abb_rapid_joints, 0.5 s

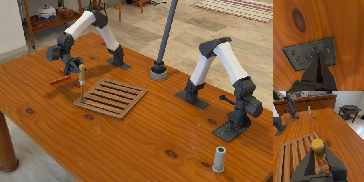R joints 3 27 88 50 25 100, 472 -105 193, 6 91 -41, 99 -2 11, 31. L joints -76 19 107 54 90 -13, 121 589 15, 0 0 -100, -89 46 0, 1. Camera 1321 1198 1026, -58 -61 -54, -72 69 -2
T_ROB_R: MoveAbsJ [3.0,26.7,87.7,50.4,25.0,99.8], vmax, fine, tool0;
T_ROB_R: g_MoveTo 31.2;
T_ROB_L: MoveAbsJ [-76.0,19.0,107.0,54.2,90.1,-13.2], vmax, fine, tool0;
T_ROB_L: g_MoveTo 1.5;

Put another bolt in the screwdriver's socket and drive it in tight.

T_ROB_R: MoveAbsJ [1.5,27.0,89.8,49.2,21.7,97.8], vmax, fine, tool0;
T_ROB_R: g_MoveTo 21.2;
T_ROB_L: g_MoveTo 0.0;
